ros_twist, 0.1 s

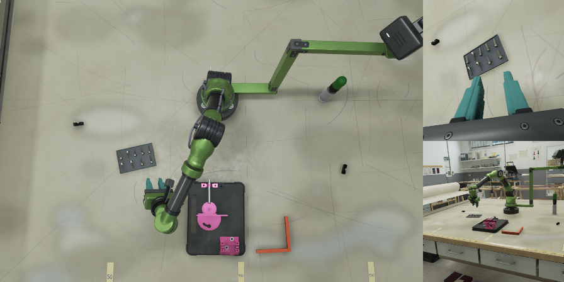R 346 -229 150, -59 -30 -75, -3 93 -36, 32. Camera 417 -34 1364, -18 1 -98, 0 100 1

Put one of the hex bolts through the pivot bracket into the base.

twist: {linear: {x: -0.131, y: -0.137, z: -0.122}, angular: {x: 0.61, y: 0.59, z: 0.52}}
gripper: {position: 0.032}
